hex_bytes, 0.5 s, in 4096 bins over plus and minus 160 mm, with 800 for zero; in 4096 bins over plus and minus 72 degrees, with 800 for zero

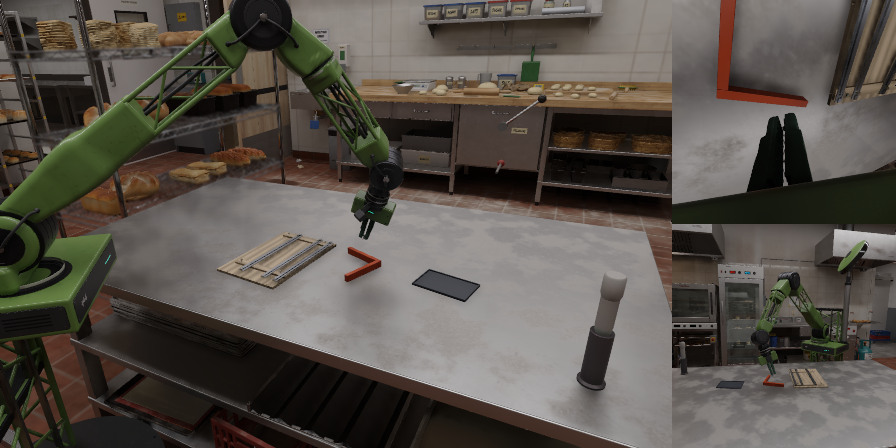R 65 532 1190, -24 93 28, -91 -31 27, 5. Base. Camera 601, -1 38 93, 100 3 0

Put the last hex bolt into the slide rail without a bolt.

702AB78F98428AE419F3D800800800
